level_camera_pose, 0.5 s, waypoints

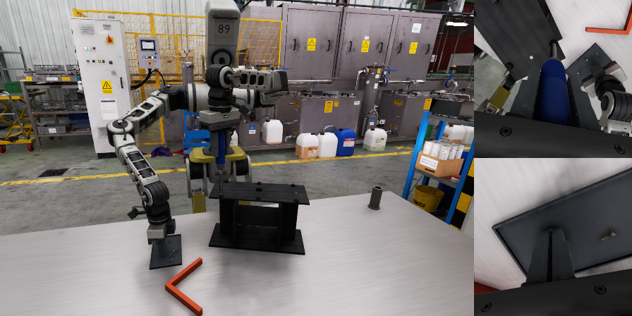R -232 555 652, 0 100 0, -6 0 100, 2. L -47 230 702, -1 100 2, -73 1 -69, 30. Base. Camera 570, 0 34 94, 100 -1 0
R442639413500600500494500600002 L488558425499600502427501431030 B500500500

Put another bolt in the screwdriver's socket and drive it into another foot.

R442639413500600500494500600000 L488558426499600502427501431000
